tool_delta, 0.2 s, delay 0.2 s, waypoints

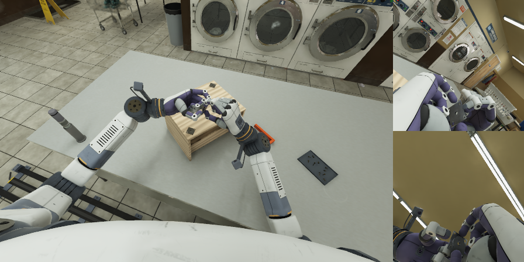R 21 363 355, -85 -1 53, -6 -99 -12, 13, tips 17 27 106, 17 66 107, 6 45 65, -10 42 58, -21 41 53. L 32 363 345, 86 4 -51, -52 11 -85, 20, tips 16 -23 107, 17 -71 108, 6 -44 68, -10 -41 60, -21 -40 54. Base. Camera 713, 0 81 58, 100 0 0

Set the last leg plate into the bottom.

R500500500500500500496t500502499i500497499m500499501r500500500l500500501 L500500500500500500507t499504500i499495500m500501506r500501506l500501505 B500500500
